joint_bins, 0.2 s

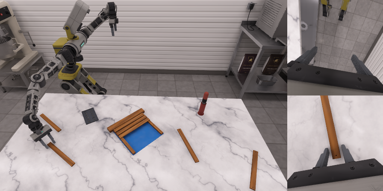R joints 107 114 -129 39 -52 51 -54, 87 -823 16, 39 -26 -88, -54 -84 1, 40. L joints 125 22 -82 81 121 -114 68, 394 83 418, 0 0 -100, 0 100 0, 110. Torso joints 343. Base. Camera 743 -1434 987, -5 76 -65, 100 5 -1

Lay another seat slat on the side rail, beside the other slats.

128 128 128 128 128 128 128 84 128 128 128 128 128 128 128 255 128 128 128 128
